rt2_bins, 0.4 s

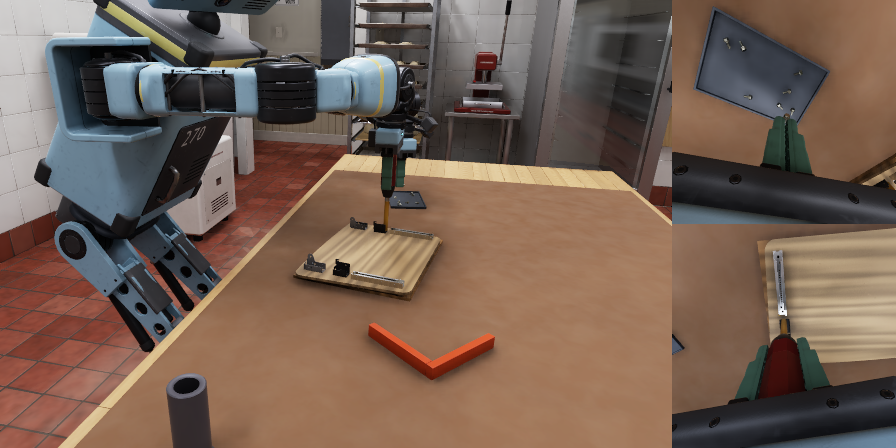R 545 -7 133, 0 0 -100, -1 -100 0, 30. L 547 250 64, 2 -8 -100, 42 -91 8, 2. Base. Camera 662 -1072 426, -20 92 -35, 98 22 2

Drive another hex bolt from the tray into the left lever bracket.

0 128 128 127 128 128 128 254 103 89 133 120 96 82 255 128 128 128
